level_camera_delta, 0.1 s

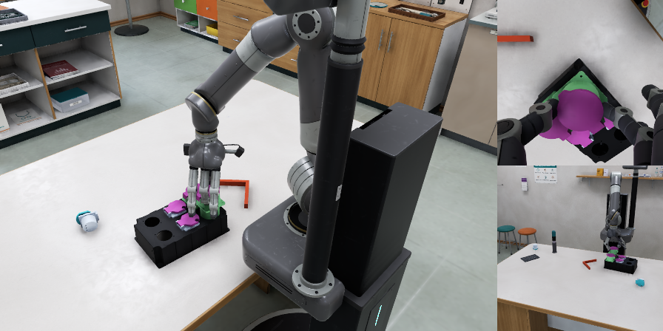R -109 765 967, -1 100 -5, -10 -5 -99, 52, tips 0 -39 176, 30 94 176, 0 37 178, -30 94 177. Base. Camera 915, 1 57 82, 100 -1 0

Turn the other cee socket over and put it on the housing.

R499504498504500500485t500519496i500501500m500471492r500500500 B500500500
